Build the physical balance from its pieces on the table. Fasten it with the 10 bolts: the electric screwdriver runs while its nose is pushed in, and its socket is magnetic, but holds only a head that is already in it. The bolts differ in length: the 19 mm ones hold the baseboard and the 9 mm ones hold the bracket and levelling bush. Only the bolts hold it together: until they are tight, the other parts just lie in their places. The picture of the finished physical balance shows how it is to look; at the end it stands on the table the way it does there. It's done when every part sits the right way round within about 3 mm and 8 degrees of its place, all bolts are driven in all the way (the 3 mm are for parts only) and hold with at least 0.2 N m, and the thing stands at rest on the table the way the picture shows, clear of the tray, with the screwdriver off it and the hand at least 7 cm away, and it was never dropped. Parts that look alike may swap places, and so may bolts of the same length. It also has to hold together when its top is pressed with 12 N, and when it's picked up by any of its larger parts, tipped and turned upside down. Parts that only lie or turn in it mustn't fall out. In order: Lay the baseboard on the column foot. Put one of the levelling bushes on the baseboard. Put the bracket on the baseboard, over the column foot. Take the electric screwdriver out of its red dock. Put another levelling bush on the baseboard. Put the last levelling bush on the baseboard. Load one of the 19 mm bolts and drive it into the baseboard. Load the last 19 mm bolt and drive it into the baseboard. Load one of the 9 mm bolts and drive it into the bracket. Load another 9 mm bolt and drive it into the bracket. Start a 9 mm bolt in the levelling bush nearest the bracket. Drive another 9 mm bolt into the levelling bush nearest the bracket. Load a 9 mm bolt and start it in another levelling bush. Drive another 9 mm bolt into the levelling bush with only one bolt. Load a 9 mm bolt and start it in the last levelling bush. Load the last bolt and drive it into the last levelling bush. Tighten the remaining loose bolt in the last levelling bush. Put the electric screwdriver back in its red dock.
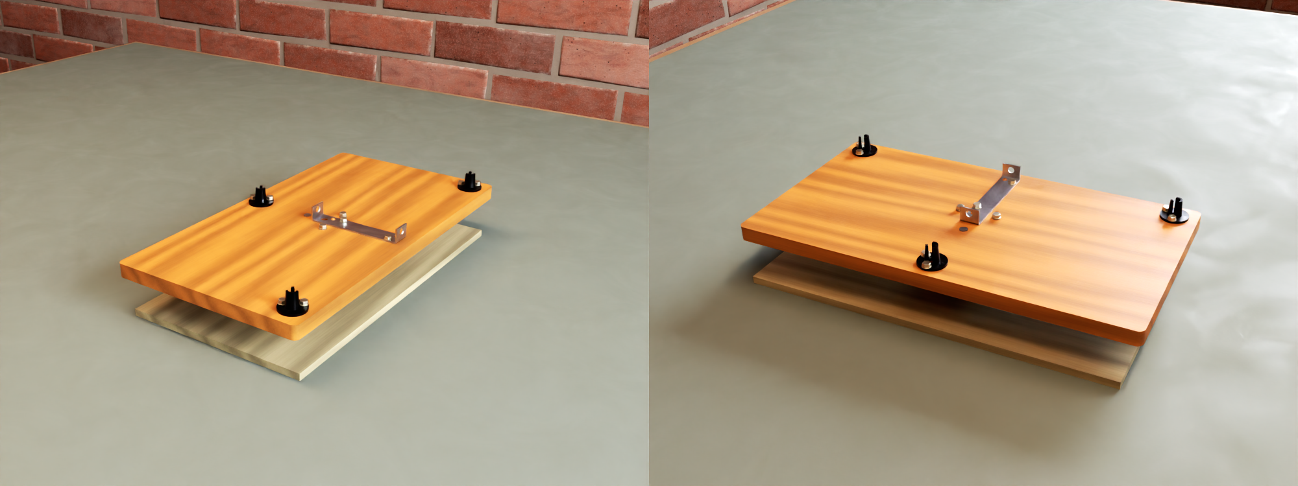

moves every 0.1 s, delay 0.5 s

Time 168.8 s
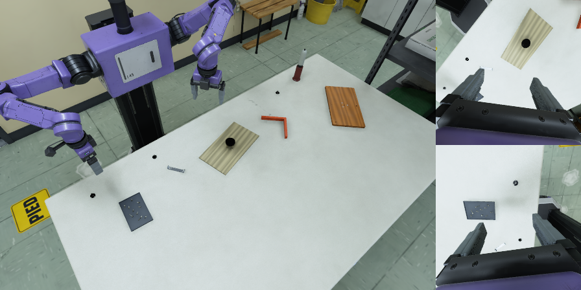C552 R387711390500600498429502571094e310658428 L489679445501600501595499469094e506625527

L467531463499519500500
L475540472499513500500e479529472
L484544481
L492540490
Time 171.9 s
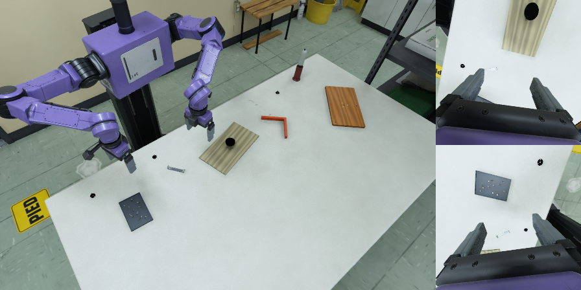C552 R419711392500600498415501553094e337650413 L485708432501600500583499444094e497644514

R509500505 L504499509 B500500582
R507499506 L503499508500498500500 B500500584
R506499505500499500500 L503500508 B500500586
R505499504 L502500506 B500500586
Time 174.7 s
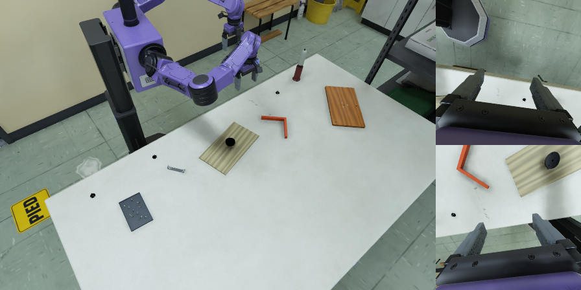C552 R536710504503600501421503439094e489658433 L521708580500600501581500558094e448645616

B544500500
B549500500
B554500500
B558500501
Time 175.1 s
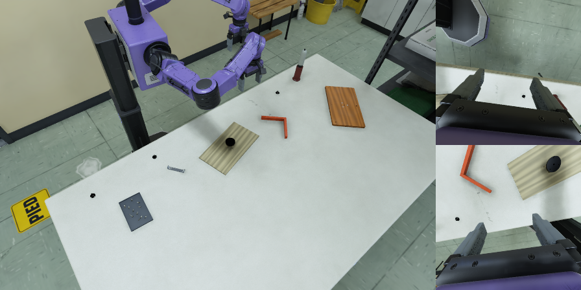C552 R542711505502600500420502440094e494659435 L529708581500600501582500557094e455646618

B562500501
L500500501 B566500501
B569500500
B571500500
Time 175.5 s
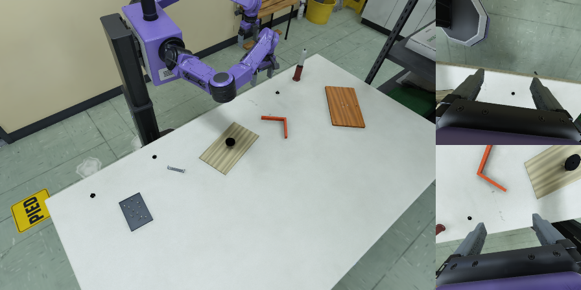C552 R558710513502600500420502440094e510659444 L544708590500600501582500557094e471646627

L501501500 B573500501
L500500500 B575500501
R500500501 B576500501
R500500500 B576500500
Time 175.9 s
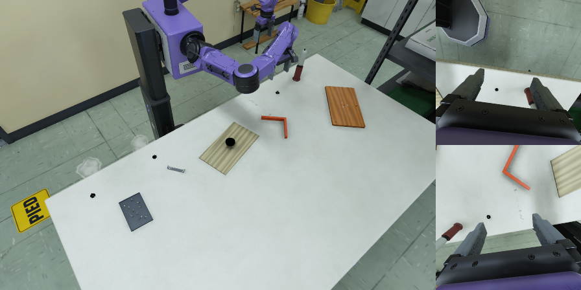C552 R581710526502600500420502440094e533659456 L567708603500600501582500557094e493646640

L500500500 B575500500
B574500500
B573500501
R499500501 L499500500 B571500501
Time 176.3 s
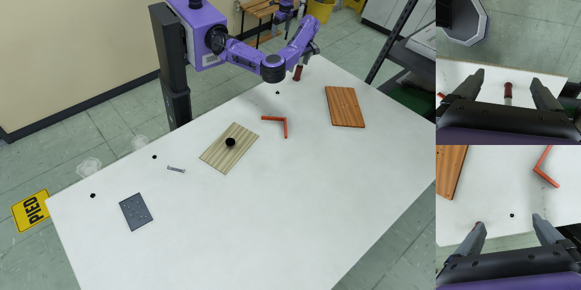C552 R611711543502600500420502440094e567659475 L597708620500600501582500557094e527646659

R500500501 B568500501
B564500500
R499499499 B561500500
L499499499 B557500500
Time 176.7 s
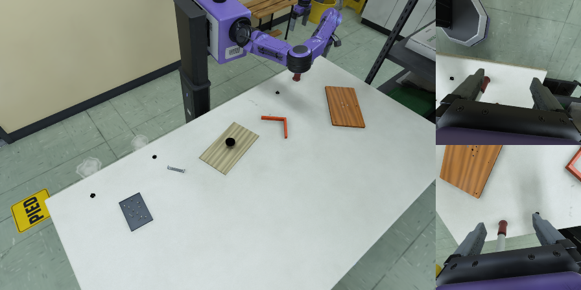C552 R636711557502600500420502440094e588659487 L622708633500600501582500557094e548646670

B552500501
B547500501
B542500500
B536500500
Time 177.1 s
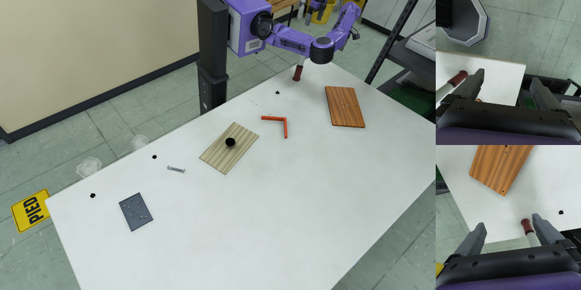C552 R661711572502600500420502440094e613659501 L647708648500600501582500557094e573646684

B530500500
B524500500
B518500500
B511500500
